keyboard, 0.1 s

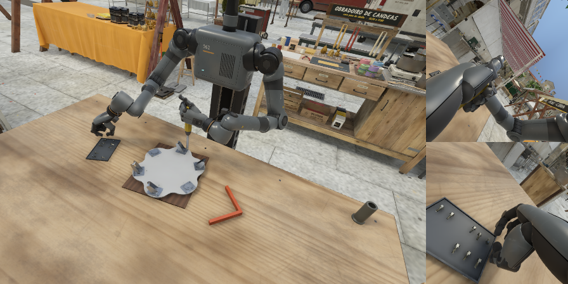R -457 661 793, -2 100 0, -100 -2 1, 3, tips 17 32 108, 25 60 109, 6 44 75, -13 40 66. L -74 445 808, -42 -15 90, 89 15 44, 0, tips 70 -93 79, 24 -40 73, 6 -39 72, -13 -35 67. Camera 690, 7 63 77, 99 -11 0

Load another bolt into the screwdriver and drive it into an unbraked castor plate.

-
